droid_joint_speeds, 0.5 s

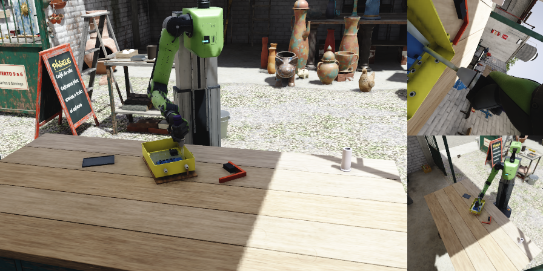R joints 3 21 89 -11 -63, 610 -348 951, 74 -65 -17, 66 75 -1, 0, tips 37 65 102, 19 34 73, 6 33 71, -9 29 66. Torso joints 793. Base. Camera 2179 -751 1590, -88 30 -37, 34 94 -3

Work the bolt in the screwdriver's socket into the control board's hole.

[0.00, 0.00, 0.00, 0.00, 0.00, 1.00, 0.000, 0.000, 0.000, 0.000, 0.000, 0.000, 0.000, 0.000, 0.000, 0.000, 0.000, 0.000, 0.000, 0.000, 0.000, 0.000]
